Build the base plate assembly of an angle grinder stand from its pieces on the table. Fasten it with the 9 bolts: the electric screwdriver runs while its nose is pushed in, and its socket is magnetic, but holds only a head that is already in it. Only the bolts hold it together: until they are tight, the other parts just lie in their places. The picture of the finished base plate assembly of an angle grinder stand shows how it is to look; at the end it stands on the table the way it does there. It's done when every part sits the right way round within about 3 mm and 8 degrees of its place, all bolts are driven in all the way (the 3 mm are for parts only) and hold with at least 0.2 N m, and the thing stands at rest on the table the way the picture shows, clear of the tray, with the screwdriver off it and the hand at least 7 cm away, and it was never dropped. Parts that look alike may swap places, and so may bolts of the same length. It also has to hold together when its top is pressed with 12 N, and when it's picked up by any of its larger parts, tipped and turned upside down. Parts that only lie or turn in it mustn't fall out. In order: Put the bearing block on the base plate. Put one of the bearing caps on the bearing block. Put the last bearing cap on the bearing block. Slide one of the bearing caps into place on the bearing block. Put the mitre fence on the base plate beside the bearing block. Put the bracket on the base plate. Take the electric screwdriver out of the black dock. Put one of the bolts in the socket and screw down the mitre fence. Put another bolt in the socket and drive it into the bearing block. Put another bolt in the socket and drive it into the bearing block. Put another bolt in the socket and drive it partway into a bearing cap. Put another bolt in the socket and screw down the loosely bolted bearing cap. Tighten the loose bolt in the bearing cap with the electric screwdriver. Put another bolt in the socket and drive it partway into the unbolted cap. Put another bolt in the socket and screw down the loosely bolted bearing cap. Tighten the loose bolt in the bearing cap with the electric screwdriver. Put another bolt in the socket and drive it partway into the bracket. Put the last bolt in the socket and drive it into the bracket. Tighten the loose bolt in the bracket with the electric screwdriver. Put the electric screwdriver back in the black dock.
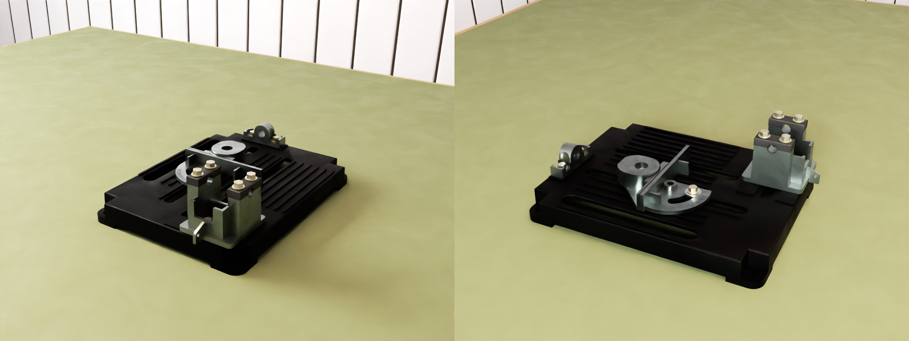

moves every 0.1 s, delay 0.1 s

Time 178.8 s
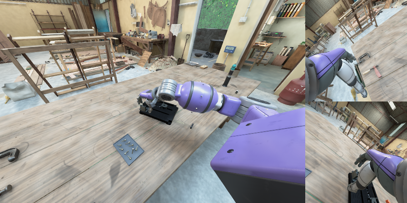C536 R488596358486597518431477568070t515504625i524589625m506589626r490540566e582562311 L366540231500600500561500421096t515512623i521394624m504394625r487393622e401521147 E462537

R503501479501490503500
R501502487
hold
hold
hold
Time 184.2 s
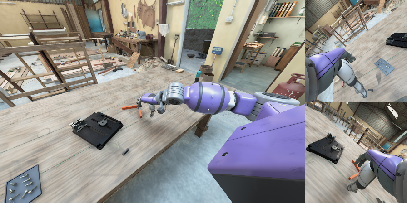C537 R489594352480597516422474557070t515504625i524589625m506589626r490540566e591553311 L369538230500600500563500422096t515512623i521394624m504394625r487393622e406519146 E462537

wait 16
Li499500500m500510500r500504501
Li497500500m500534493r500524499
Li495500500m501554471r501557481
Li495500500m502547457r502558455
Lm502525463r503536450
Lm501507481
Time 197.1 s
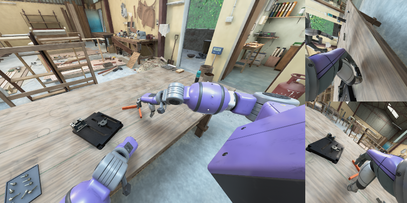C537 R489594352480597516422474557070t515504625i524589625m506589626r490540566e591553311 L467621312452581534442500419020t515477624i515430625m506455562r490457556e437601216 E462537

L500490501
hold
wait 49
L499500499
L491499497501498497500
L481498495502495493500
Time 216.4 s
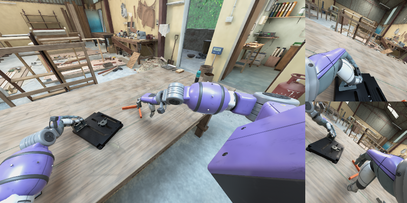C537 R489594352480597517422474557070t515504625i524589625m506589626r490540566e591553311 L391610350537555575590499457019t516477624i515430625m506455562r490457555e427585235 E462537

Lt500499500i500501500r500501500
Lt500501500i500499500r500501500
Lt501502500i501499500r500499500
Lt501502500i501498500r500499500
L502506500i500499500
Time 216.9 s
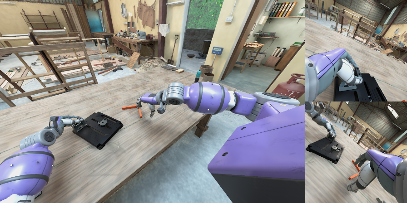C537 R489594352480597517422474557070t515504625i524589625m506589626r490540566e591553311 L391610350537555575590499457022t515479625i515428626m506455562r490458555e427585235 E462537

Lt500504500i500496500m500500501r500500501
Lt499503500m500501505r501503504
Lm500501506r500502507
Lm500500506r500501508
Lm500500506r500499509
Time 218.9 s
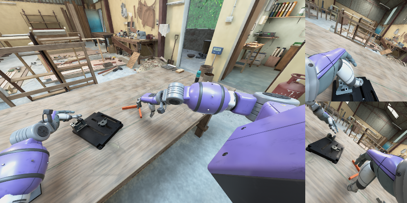C537 R489594352480597516422474557070t515504625i524589625m506589626r490540566e591553311 L392600350537554575590498456030t515484625i515422626m506456574r490460567e427584235 E462537

hold
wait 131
Lt500501500
L499506500
L498513500i500499500
L499517500
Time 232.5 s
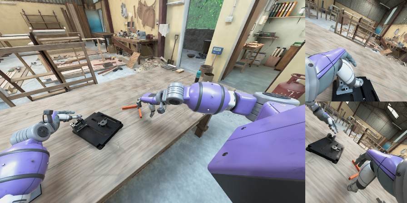C537 R489594352480597516422474557070t515504625i524589625m506589626r490540566e591553311 L391602350537554575590498456031t515485625i515422626m506456574r490460567e427584234 E462537

L499517501
L499514501
L500510501
L500510500
L500509500
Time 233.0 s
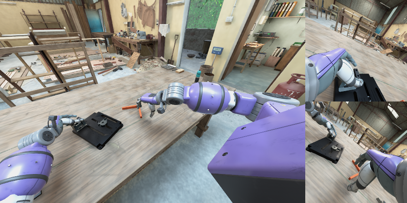C537 R489594352480597516422474557070t515504625i524589625m506589626r490540566e591553311 L391609350538554575590498456031t515485625i515421626m506456574r490460567e427585235 E462537

L500507500
hold
L501506500
hold
hold
Lt500498500i500501500
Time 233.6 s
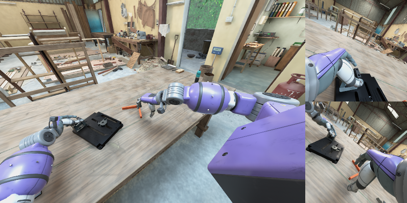C537 R489594352480597517422474557070t515504625i524589625m506589626r490540566e591553311 L390610350537555575590499457031t515485625i515421626m506456574r490460565e427584236 E462537

Lt500494500i500505500
hold
Lt500495500i500505500
Lt500496500i500506500
Lt500496500i500506500
Lt500496500i500506500
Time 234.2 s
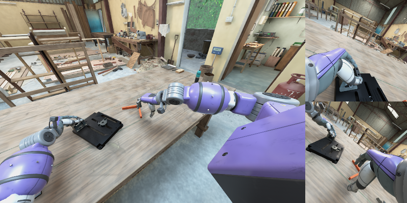C537 R489594352480597516422474557070t515504625i524589625m506589626r490540566e591553311 L390610350537555575590499457021t515478625i515429626m506456574r490460566e427584236 E462537

Lt500498499i500503499
Lt500494498i500506498m500500499r500500499
Lt501489497i501510497m500500497r500500497
hold
Lm500500497r500500497
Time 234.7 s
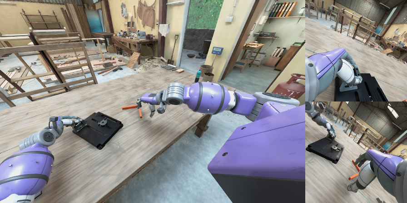C537 R489594352480597516422474557070t515504625i524589625m506589626r490540566e591553311 L390610350537554575590499456017t515476624i515432625m506456572r490460564e427584235 E462537

Lm500500497r501500497
Lm500500497
Lm500500497r500499497
Lm500500497
Lt500491498m500500497r500499497
Lm500500497
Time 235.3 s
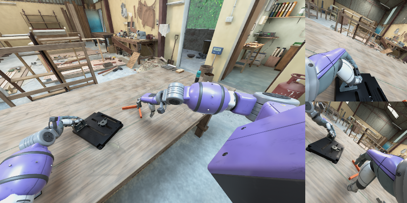C537 R489594352480597516422474557070t515504625i524589625m506589626r490540566e591553311 L390610350537554575590499456017t515476624i515432625m506456567r490458560e427584235 E462537

Lt500492499m500500497r500499498
Lm500499498r500499498
Li500505499
Lt499495499i500505499m500499499
Lt499494499i500506499
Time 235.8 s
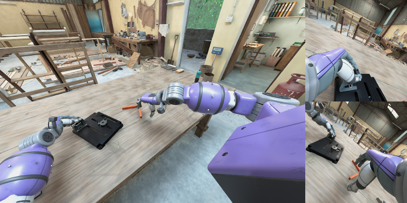C537 R489594352480597517422474557070t515504625i524589625m506589626r490540566e591553311 L390610350537554576590499457009t517471623i516437624m506455563r490457556e427585235 E462537

hold
Lt499494499i500506499
Lt499495499i501505499
Lt499496499i500504499
hold
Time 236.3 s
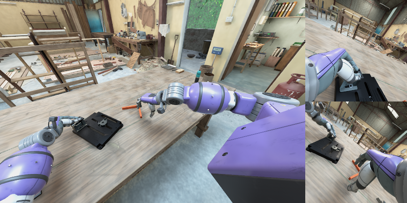C537 R489594352480597517422474557070t515504625i524589625m506589626r490540566e591553311 L390610350537554575590499456002t516466623i516443623m506455562r490457556e427584235 E462537

Li500503499
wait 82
L503504500t500499500i500499500m500501502r500501502
L502502500t500503501i500496501m500501506r500504504
L501500499t500512502i499487502m500501510r500502508
L500496498t500507502i499492502m500499507r500501505
L499492496t499510501i499490501m500500506r500500504
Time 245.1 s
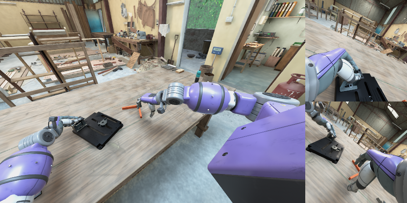C537 R489594352480597516422474557070t515504625i524589625m506589626r490540566e591553311 L390610350537555575590499456007t516469624i516437624m506456569r490460560e427585235 E462537

L498487495t500503500i500499500r500500504
L496484492t500508499i500494500
L495480491t500501500i499500500r500500502
L495480491t500505500i500495500e488498490
L496483493t500505500i500494500e485495489
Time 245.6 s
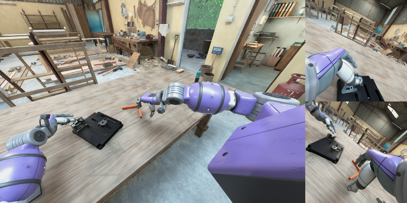C537 R489594352480597516422474557070t515504625i524589625m506589626r490540566e591553311 L389603346537554575590498457023t515480624i515428625m506456575r490460566e426586232 E462537

L497490495
hold
L501500500
hold
L500500500
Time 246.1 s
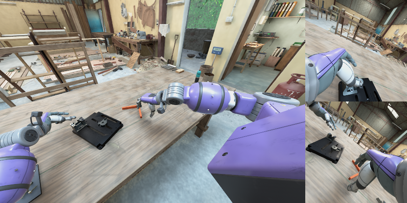C537 R489594352480597516422474557070t515504625i524589625m506589626r490540566e591553311 L388598344537554575590498456030t515484624i515422625m506456575r490460566e422585229 E462537

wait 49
Li500499500
Lt500504501i500494501
Lt500513501i500485501
Lt500522500i500478499
Lt500522498i500480497
hold
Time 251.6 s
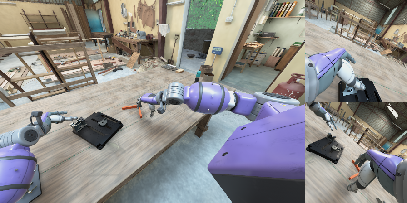C537 R489594352480597516422474557070t515504625i524589625m506589626r490540566e591553311 L388598344537554575590498456058t515502625i515402626m506456575r490460566e422585229 E462537

Lt500506498
hold
hold
hold
E501500
E515501
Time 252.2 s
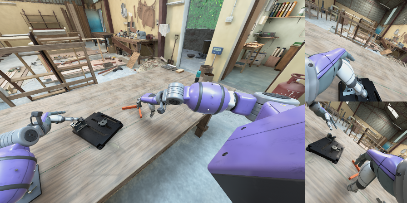C537 R489594352480597516422474557070t515504625i524589625m506589626r490540566e591553311 L388598344537554575590498456071t515512623i515395624m506456575r490460566e422585229 E462537

E539501
E571502
E602502
E628503
E648504
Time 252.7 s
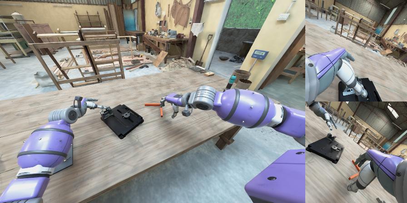C538 R516597353485597521440474575070t515504625i524589625m506589626r490540566e603556287 L417600372556554563575498434071t515512623i515395624m506456575r490460566e419587251 E480538

E659504
E662504
E654504
E639503
E617503
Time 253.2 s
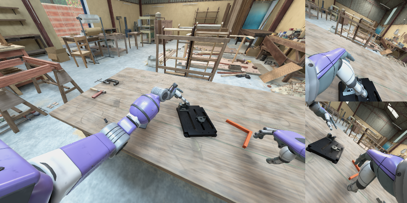C539 R607594302505597526515474595070t515504625i524589625m506589626r490540566e617553193 L553597388584554501502498400071t515512623i515395624m506456575r490460566e466584305 E528539

E588502
E555501
hold
hold
hold
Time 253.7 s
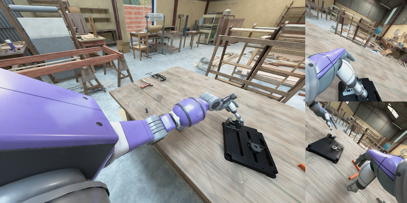C540 R623595240516597520556474579070t515504625i524589625m506589626r490540566e583554138 L614598341576554463457498410071t515512623i515395624m506456575r490460566e499585307 E550539

hold
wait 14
L498501501500500501500t500491502i500509502
L490503506500499503500t500486502i500514502
L480507512500497505500t500485499i500516497
L469511517500496508500t500489494i500511492
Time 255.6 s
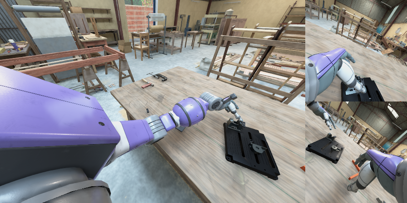C540 R623595239516597520557474578070t515504625i524589625m506589626r490540566e582554137 L612599342574556463457497410055t515501625i515407626m506456575r490460566e499585307 E551539

L461513520501495511500t500490487i500510485
L456512522501494512500t501489485i501509486
L455511521501495512500t500495491i500504493e470501513
L454511520501495512500t500498496i500499500
L455512519501494512500t500494498i500504500m500500498r500500498
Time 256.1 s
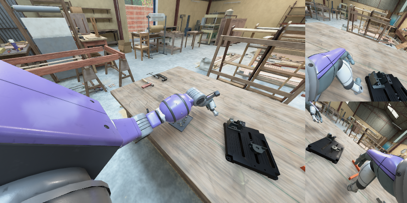C540 R623595239516597520557474578070t515504625i524589625m506589626r490540566e582554137 L590606353564571472468491406032t516486609i516422609m506456575r490460566e485588312 E551539

L456512518501494511500t501487497i502511497m500500497r500500497
L454513517501494512500t501483496i502516495m500500497r500500497
L452512517501494512500t501487496i502512494m500500497r500500497
L451510516501494512500t500510501i499491501m500500503r500500502
L452509514501494511500e470494507
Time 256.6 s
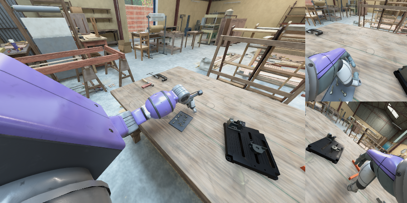C540 R623595239516597520557474578070t515504625i524589625m506589626r490540566e582554137 L564613364551584480481488402008t517469605i518436604m507456571r490460563e470588316 E551539

L451510513501494512500
L452509512501494512500
L451508511501494512500
L451507510502493512500
L451507509502493512500
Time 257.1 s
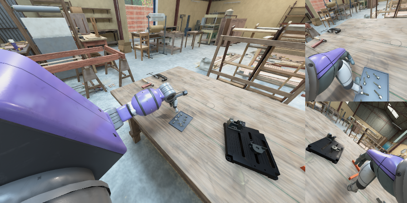C540 R623595239516597520557474578070t515504625i524589625m506589626r490540566e582554137 L537618371534593488495489401029t516484607i516423608m506456575r490460566e454585319 E551539

L449505508502493513500
L449503506502492513500
L450501504502492512500e472485501
L452501503502492512500
L453500503503492512500
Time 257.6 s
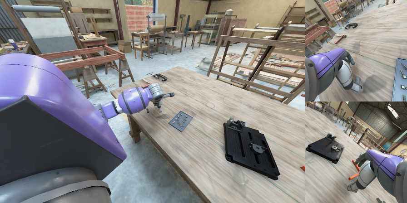C540 R623595239517597520557474578070t515504625i524589625m506589626r490540566e582554137 L510620375514599496512494401029t516484607i516423608m506456575r490460566e439580319 E551539

L459502503503493511500
L472508502501495508500
L485512501500498504500
L493509500500499502500
hold
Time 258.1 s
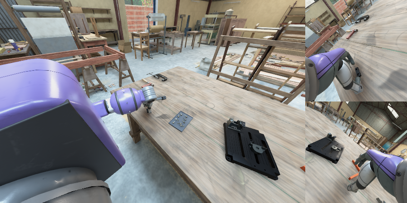C540 R623595239516597520557474578070t515504625i524589625m506589626r490540566e582554137 L493624376500600500521500402029t516484607i516423608m506456575r490460566e430575318 E551539

hold
hold
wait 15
L497505503
L493511506500500499500
L494514506
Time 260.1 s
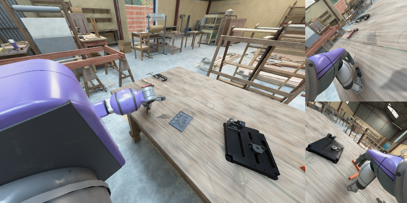C540 R623595239517597520557474578070t515504625i524589625m506589626r490540566e582554137 L492625377500600500522500402029t516484607i516423608m506456575r490460566e430575318 E551539

L497513503
L499508501
L500503500
hold
hold
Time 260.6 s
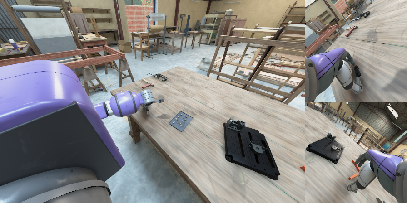C540 R623595239517597520557474578070t515504625i524589625m506589626r490540566e582554137 L491630378501600500521499402029t516484607i516423608m506456575r490460566e429577317 E551539

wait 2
L500502501501499499500
L500504501
hold
L499502500
L500502500
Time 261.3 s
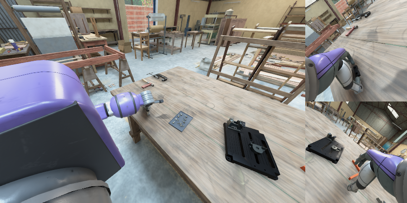C540 R623595239517597520557474578070t515504625i524589625m506589626r490540566e582554137 L491631379502600500522500403029t516484607i516423608m506456575r490460566e430577316 E551539

L500502500
L500502500
L500502500
hold
L501502500
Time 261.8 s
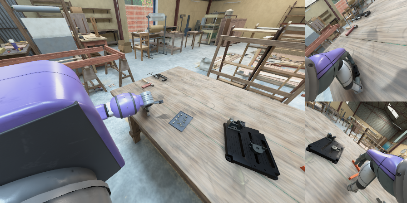C540 R623595239517597520557474578070t515504625i524589625m506589626r490540566e582554137 L491632379502600501522500403029t516484607i516423608m506456575r490460566e430578316 E551539

hold
L500500500
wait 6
Lt500498500i500501500
Lt500497499m500500499
Lt500495499i500504499m500500498r500500499
Lt501493498i501506498m500500497r500500497
Lt501493499i501506498m500500497
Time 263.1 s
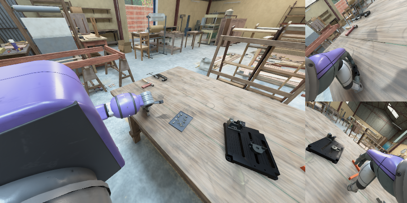C540 R623595239517597520557474578070t515504625i524589625m506589626r490540566e582554137 L491632379502600500522500403024t516480606i516426607m507456573r490460565e430578316 E551539

Li501504499m500500497r500500497
Lt500496500i500503500m500500497r500500497
Lm500500497
Lt500495499i500505499m500500497r500499497
Li501506499m500500497r500499497
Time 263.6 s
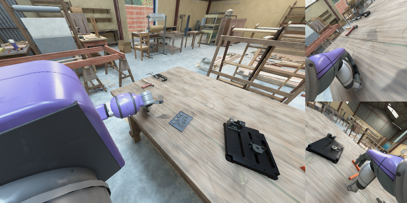C540 R623595239517597520557474578070t515504625i524589625m506589626r490540566e582554137 L491632379502600501522500403019t517476606i517428607m507456568r490460560e430578316 E551539

Lm500500497
Lt501494498m500500497r500499498
Lm500500497
Lm500499498r500499499
Lt500494498r500499499
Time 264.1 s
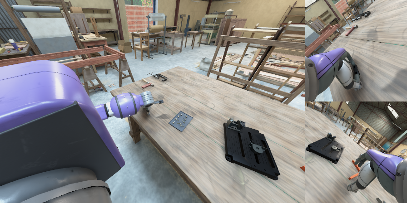C540 R623595239517597520557474578070t515504625i524589625m506589626r490540566e582554137 L491632379502600501522500403019t517476606i517429607m507456563r490458557e430578316 E551539

Lr500499499
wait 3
L500498500
L500495500
L500490500
L499486500
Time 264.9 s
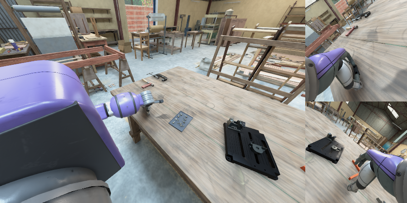C540 R623595239517597520557474578070t515504625i524589625m506589626r490540566e582554137 L491630379502600501522500403019t517476606i517429607m507455563r490457556e430577316 E551539

L499485500
L500484499
L500488499
hold
hold
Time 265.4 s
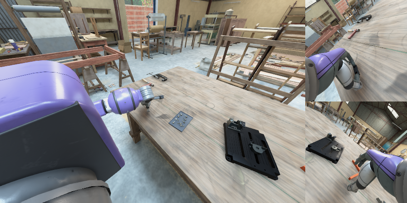C540 R623595239517597520557474578070t515504625i524589625m506589626r490540566e582554137 L491623378502600501522500403019t517476606i517429607m507455563r490457556e428575317 E551539

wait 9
Li501506498
hold
hold
E489501
E465501
E432502
E400502
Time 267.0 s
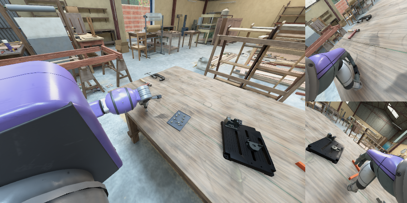C540 R623595241516597521555474579070t515504625i524589625m506589626r490540566e584554139 L487623378502600501524500403019t517476606i517429607m507455563r490457556e426575316 E548540

E375503
E364503
E367503
E384503
E415502
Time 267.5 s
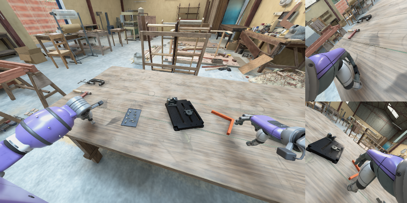C540 R596595309502597526502474597070t515504625i524589625m506589626r490540566e620554202 L408623348501600501574500433019t517476606i517429607m507455563r490457556e391574262 E512540

E450501
hold
hold
hold
hold
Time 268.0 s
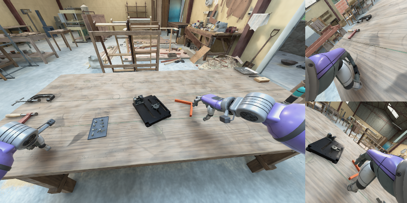C541 R561594337493597525469474591070t515504625i524589625m506589626r490540566e620553245 L371622309501600502593500462019t517476606i517429607m507455563r490457556e384573223 E495541

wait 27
Lt501495499
hold
hold
Lt500493498i501507497
L500497500
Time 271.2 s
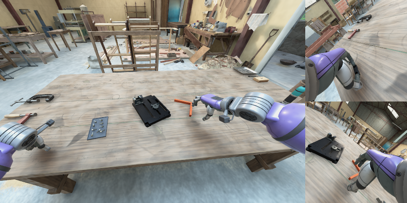C541 R561594337493597525469474591070t515504625i524589625m506589626r490540566e620553245 L370622309500600502593500462019t517476607i517429607m507455563r490457556e384573223 E495541

L500487500
L500478500
L500477501
L500481500
L500489500
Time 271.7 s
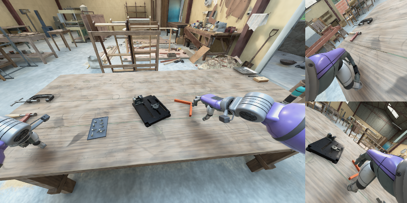C541 R561594337493597525469474591070t515504625i524589625m506589626r490540566e620553245 L370614309500600502593500462019t517476607i517429607m507455563r490457556e383571223 E495541

hold
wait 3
B501499500
B504495500
B508489500
B514482501
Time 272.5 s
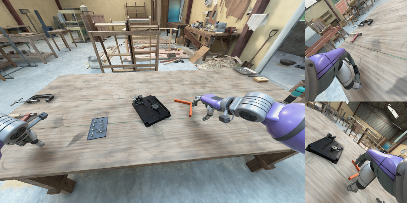C541 R561593337493597525469474591070t515504625i524589625m506589626r490540566e621553246 L371612309501600502593500462019t517476607i517429607m507455563r490457556e383570224 E495541

B519476501
B523471501
Li501506498 B525468501
B527466502
B527466502
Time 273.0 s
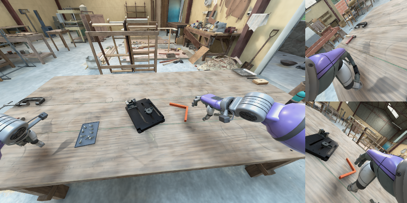C541 R562592340493597525467474591070t515504625i524589625m506589626r490540566e623551249 L373611308501600502593500464019t517476607i517429607m507455563r490457556e386568223 E495541

B526467501
B523470501
B519475501
B516480501
B511486501
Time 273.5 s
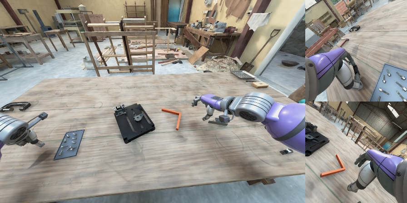C541 R560594339492597525467474591070t515504625i524589625m506589626r490540566e621553248 L370612307500600501593500464019t517476607i517429607m507455563r490457556e384570221 E495541

hold
hold
hold
hold
hold
